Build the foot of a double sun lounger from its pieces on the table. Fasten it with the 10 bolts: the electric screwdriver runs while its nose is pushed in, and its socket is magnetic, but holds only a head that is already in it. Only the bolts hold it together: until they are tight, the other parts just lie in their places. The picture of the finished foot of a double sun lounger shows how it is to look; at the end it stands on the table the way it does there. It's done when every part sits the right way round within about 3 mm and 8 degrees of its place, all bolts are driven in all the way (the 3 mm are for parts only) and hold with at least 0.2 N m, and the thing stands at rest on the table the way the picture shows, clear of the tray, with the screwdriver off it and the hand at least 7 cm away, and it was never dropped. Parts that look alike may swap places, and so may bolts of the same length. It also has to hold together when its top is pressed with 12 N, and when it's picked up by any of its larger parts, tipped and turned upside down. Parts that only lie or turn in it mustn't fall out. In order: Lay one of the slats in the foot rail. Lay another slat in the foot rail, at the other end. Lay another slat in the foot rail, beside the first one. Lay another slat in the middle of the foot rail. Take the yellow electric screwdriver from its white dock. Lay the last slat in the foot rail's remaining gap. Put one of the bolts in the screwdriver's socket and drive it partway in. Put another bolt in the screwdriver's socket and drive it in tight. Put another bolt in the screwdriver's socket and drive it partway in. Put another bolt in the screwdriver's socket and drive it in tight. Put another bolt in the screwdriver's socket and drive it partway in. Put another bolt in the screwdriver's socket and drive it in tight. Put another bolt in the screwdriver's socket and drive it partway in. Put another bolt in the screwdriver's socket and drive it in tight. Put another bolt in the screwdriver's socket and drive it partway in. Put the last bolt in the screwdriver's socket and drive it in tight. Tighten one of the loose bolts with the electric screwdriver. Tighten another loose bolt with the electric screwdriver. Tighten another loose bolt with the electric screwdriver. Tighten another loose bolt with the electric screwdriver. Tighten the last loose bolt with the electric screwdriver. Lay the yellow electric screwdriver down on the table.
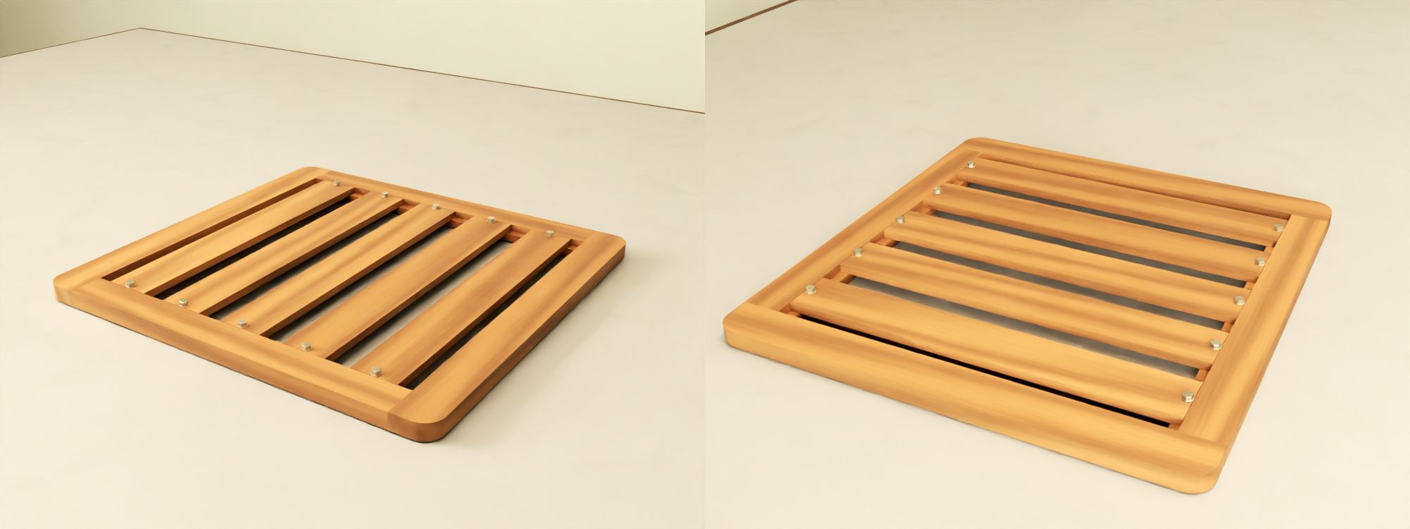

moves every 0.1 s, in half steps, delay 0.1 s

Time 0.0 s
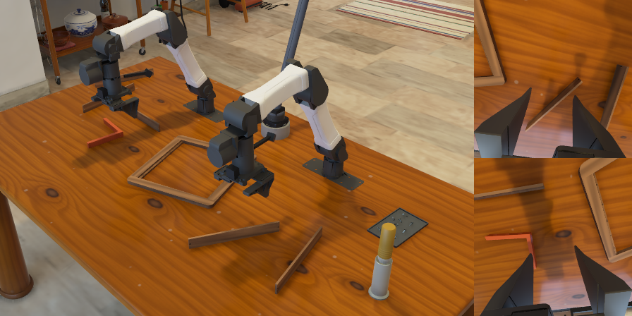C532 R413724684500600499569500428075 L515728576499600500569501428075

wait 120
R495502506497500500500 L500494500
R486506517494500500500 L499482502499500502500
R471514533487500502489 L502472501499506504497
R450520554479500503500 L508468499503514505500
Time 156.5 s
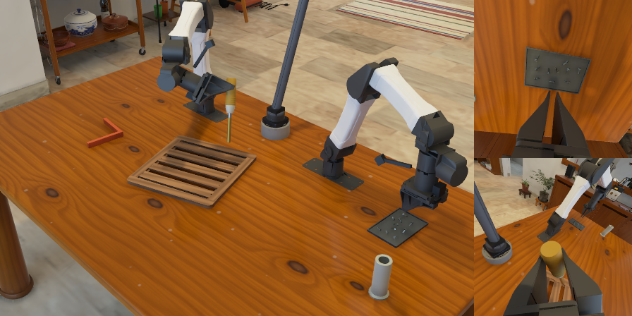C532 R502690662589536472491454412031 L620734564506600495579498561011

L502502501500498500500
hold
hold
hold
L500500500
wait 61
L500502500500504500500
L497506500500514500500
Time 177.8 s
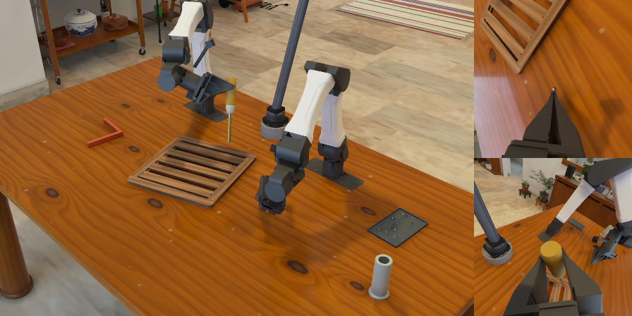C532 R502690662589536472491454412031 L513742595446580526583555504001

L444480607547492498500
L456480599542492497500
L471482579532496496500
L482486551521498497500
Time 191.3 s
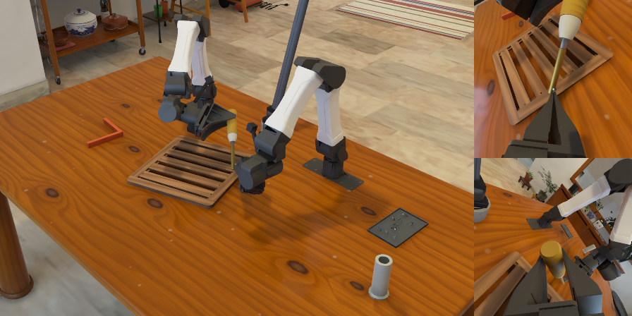C532 R502712653592524470503418443031 L502736620445566551583548528001

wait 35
R500482506 L500500500500500500500
R499482510 L500506494494498498500
R500480516497498492500 L499510492
R500476521 L499508492494498498500
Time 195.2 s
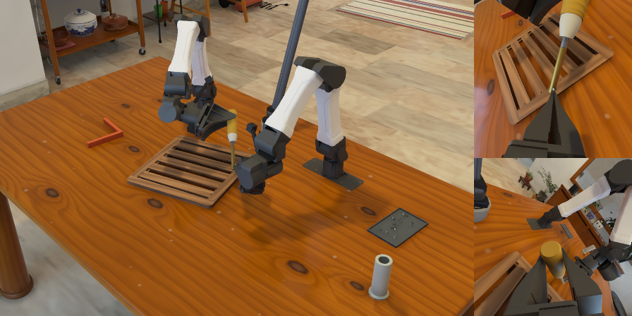C532 R502712654592524469503418443031 L502737619445567550583548528001

R500470521499500492500
R500468521501500490500
R501464514505500491500
R503462500508500491500
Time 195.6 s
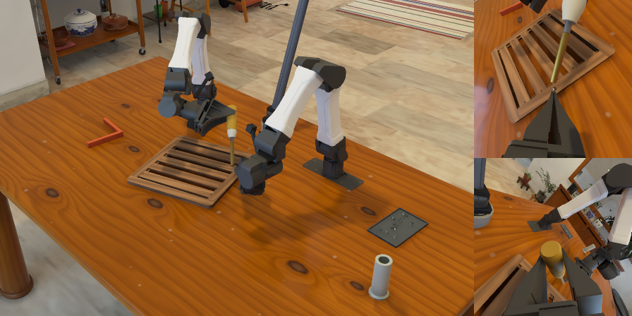C532 R502710657592524468501419441031 L502737619445568549583548528001

R506458487514502493500
R508456478519504493500
R512456474522504493500
R515454471522504493500
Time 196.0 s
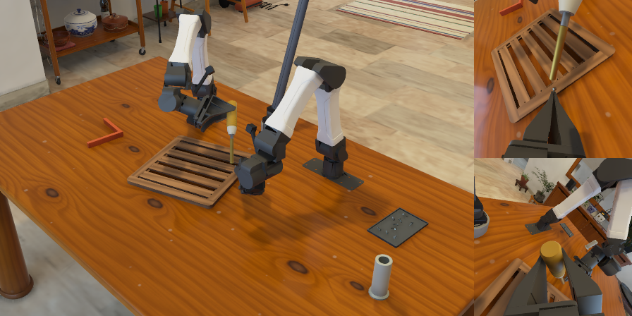C532 R503704653591527468497428431031 L502737619445568549583548528001

R516456466524506494500
R517458465524506494500
R516458466524506494500
R515458471521506494500
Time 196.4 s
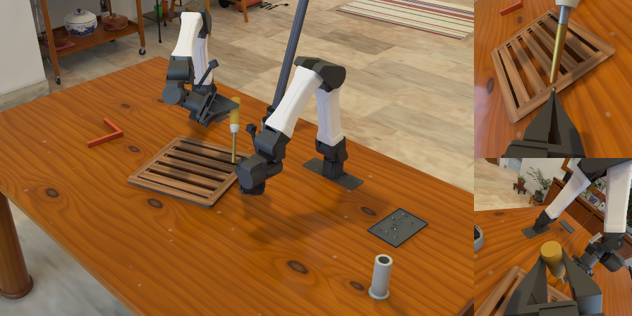C532 R506698647590531468492441420031 L502737619445568549583548528001

R513464479517506493500
R510470485511504494500
R505476491
R504480495500498497500
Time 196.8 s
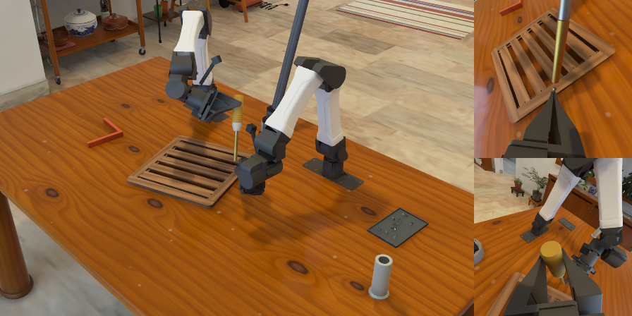C532 R507694643589533467488449415031 L502737619445568549583548528001

hold
hold
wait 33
R503492503
R500498503492496493500
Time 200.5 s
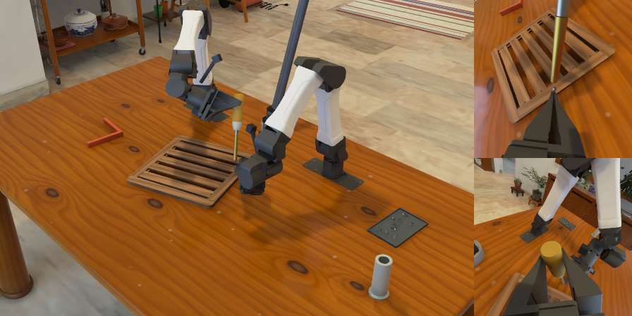C532 R508694643588534468488450414031 L502737619445568549583548528001

R499506502487494491500
R501504498485494492500
R503498497 L500502497498500499500
R501494496493496496500 L498500499
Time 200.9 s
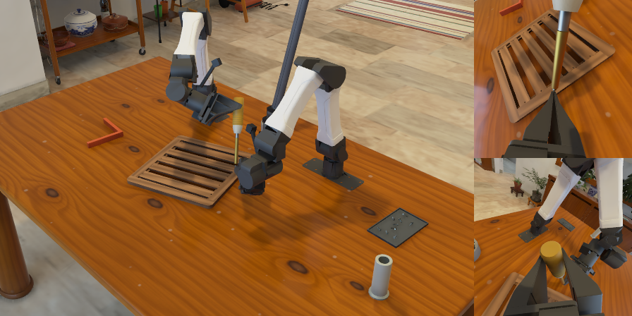C532 R507696642589532467488446416031 L502737619445568549583548528001

R500496497494498498500 L499498502501500498500
R500500500496500499500 L500496503503500500500
R499504502497500500500 L500492503504500501500
R499506502500500500500 L500490506
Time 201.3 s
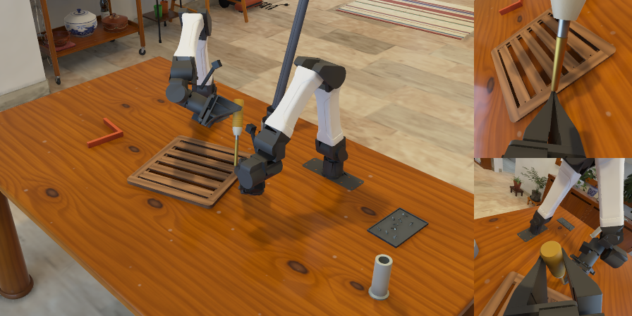C532 R507698642589532467488446417031 L502737618445568549584547527001

R497508503 L499488507506500502500
R494518519487494499500 L499488507
R487530539472488502500
R482542548460484503500
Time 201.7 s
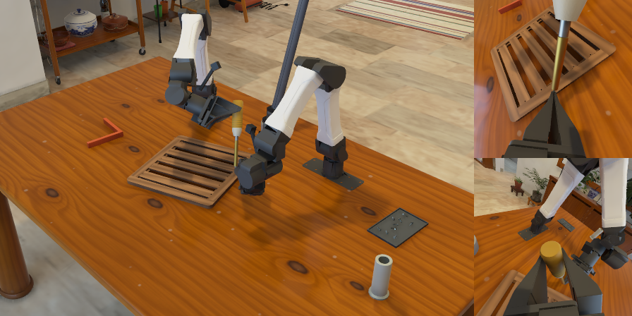C532 R506700644590530467490442419031 L502738618446569548584547527001

R476548548456482502500 L499488510
R477548541456484502500
R478544534457484500500 L501490511
R484528521469490499500
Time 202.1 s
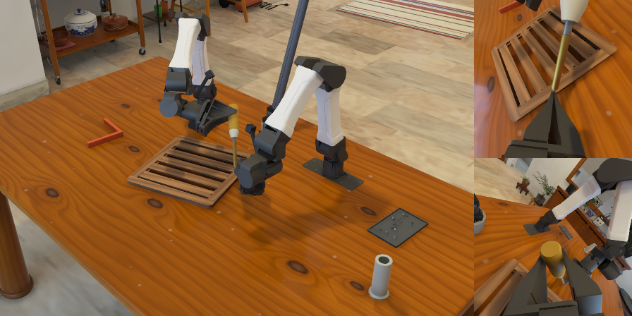C532 R502709654593521471500420441031 L502738618445569548584548527001

R491512508
hold
L502490510507502501500
hold
R498498499
hold
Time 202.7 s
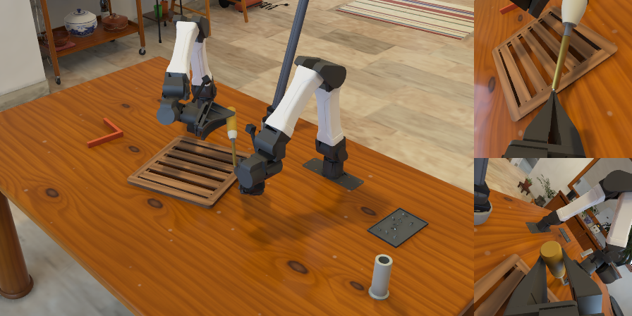C532 R502711655594519472501416445031 L501737618445568548583548527001

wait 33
R497498497 L504490514510502501500
R498500493492500503500 L505486518513502501500
R498504490489502506500 L506480524517504502500
R495514485488504511500 L506470532524504503500
R493520481487506515500 L507464538529504504500
L508466536
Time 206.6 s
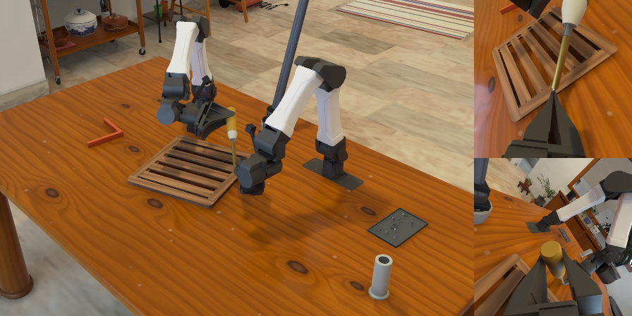C532 R502712655594519471501416446031 L501737619445568549583548528001

R496514486489504512500 L509472529523504501500
R498504493493502505500 L508484518514502502500
R501496498496500499500 L506494508507502501500
R502492501497498497500 L503496505504502501500
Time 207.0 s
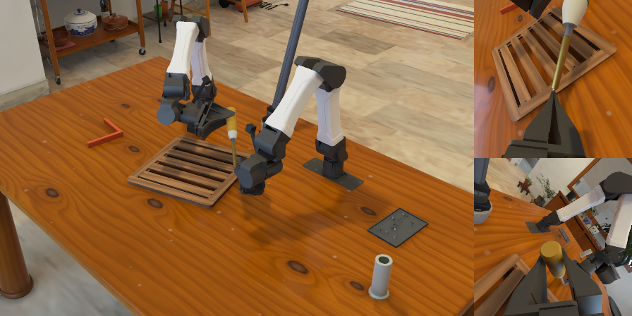C532 R502712655594519471501416446031 L502737618445568549584548527001

R500488503495498496500 L503498503503500500500
R500488503495498496500 L502498504503500500500
hold
hold
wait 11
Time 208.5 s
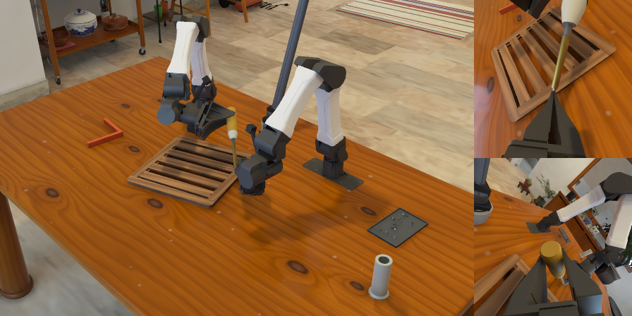C532 R502711656594519472501416446031 L502738618445568549584548527001

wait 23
R500492500 L500494506504500501500
R497498495493500502500 L501486514510502501500
R495506488491502508500 L503476524517502502500
R495514482490506515500 L506468532524504503500
R491522479489508519500 L508464539529504504500
R493522481 L507466538
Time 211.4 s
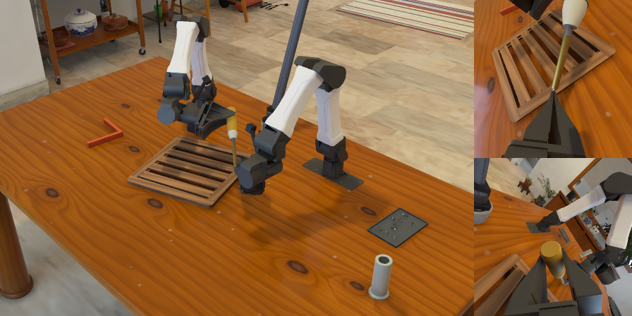C532 R502712655594520471502415447031 L502737619445567550584547528001

R493518483491504513500 L506472532524504503500
R496508489493502505500 L505484518514502502500
R498498496496500499500 L505494507506502500500
R498494499495498496500 L502498504502500501500
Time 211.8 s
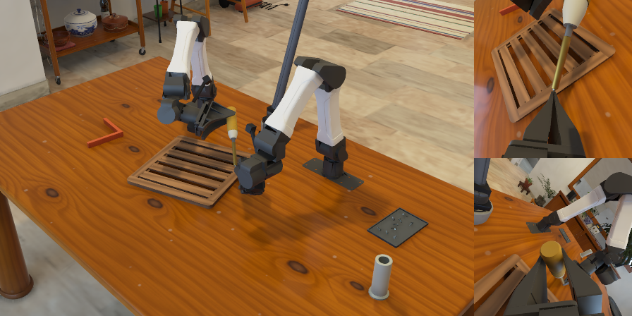C532 R502711656594520471501416446031 L502737619446568549584547528001

R502490501497498495500 L502500501500500500500
hold
R500490503 L500498503
hold
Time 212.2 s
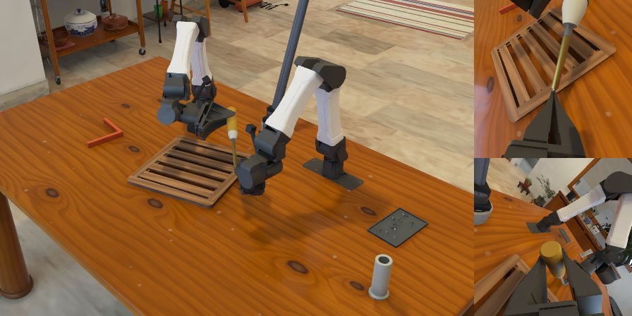C532 R502712656594519472501416446031 L502738619445568549584547527001

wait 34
L502496504
R498496496493500502500 L504488514510502501500
R498506490491502508500 L507476525517502502500
R496516483488504514500 L508466533526504504500
R493524478489508519500 L510456540533504505500
R493524478489508519500 L508458539
R494520479491506516500 L507466535527504502500
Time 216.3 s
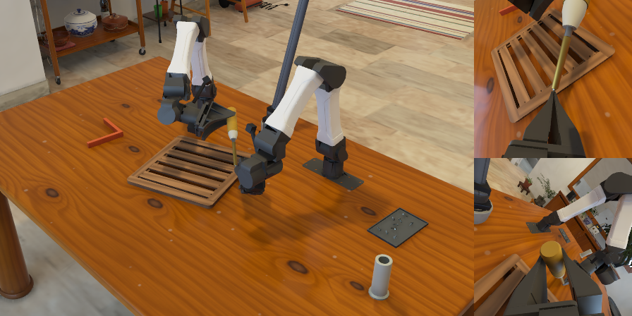C532 R502712655594520471502415447031 L502737619445567550584547528001

R496510486492504509500 L504478522517502502500
R498500496496500502500 L502490510507502501500
R500496500496500499500 L502494504504502501500
R500490503497498495500 L500496500502500501500
